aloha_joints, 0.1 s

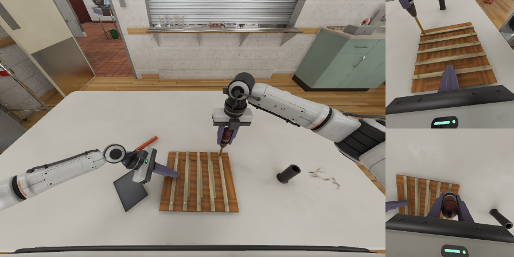R joints 71 31 -73 94 -106 98 -120, 480 -137 144, 0 0 -100, 0 -100 0, 37. L joints 39 53 -71 104 96 -45 -61, 378 80 33, 0 -72 -70, -100 1 -1, 0. Torso joints 385. Base. Head 0 48. Camera 147 0 593, 67 0 -74, 0 -100 0
[0.688, 0.922, -1.235, 1.822, 1.672, -0.789, -1.070, 0.00, 1.240, 0.541, -1.271, 1.641, -1.847, 1.707, -2.101, 0.29, 0.385, 0.000, 0.000, 0.000, -0.001, 0.838]

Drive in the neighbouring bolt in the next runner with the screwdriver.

[0.688, 0.915, -1.243, 1.812, 1.661, -0.794, -1.063, 0.00, 1.233, 0.541, -1.276, 1.636, -1.853, 1.698, -2.105, 0.00, 0.384, 0.000, 0.000, 0.000, -0.002, 0.838]
